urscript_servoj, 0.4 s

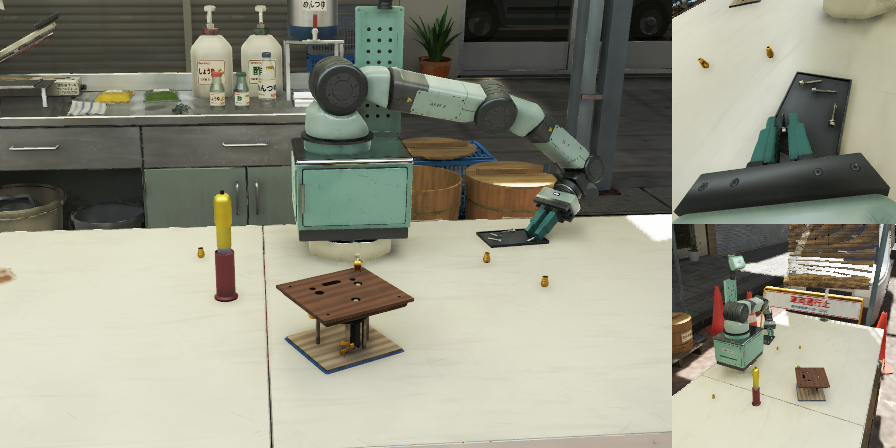R joints -95 94 18 36 -38 106 -14, -6 448 21, 48 -67 -56, -81 -58 0, 17. Camera 1838 -210 707, -94 9 -33, 9 100 1
servoj([-1.6513, 1.6432, 0.3209, 0.6275, -0.6692, 1.8566, -0.2494])
rq_move(210)

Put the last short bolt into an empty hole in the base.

servoj([-1.6495, 1.6391, 0.3213, 0.6359, -0.6688, 1.8510, -0.2464])
rq_move(255)
